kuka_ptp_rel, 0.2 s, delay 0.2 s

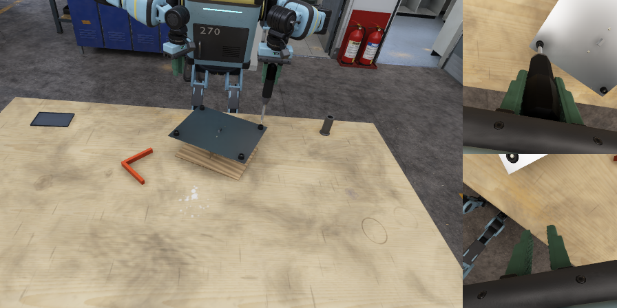R joints 132 39 -103 111 -78 83 15, 457 -162 252, 0 0 -100, 82 -58 0, 20. L joints 124 24 -86 67 96 -102 41, 603 179 325, -1 0 -100, -4 -100 0, 33. Torso joints 434. Base. Camera 1611 -17 837, -75 7 -65, 1 100 10

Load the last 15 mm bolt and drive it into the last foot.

L: PTP_REL {A1 -0.12, A2 0.08, A3 -0.01, A4 0.27, A5 -0.03, A6 0.11, A7 0.18}
L: GRIP(0.0)
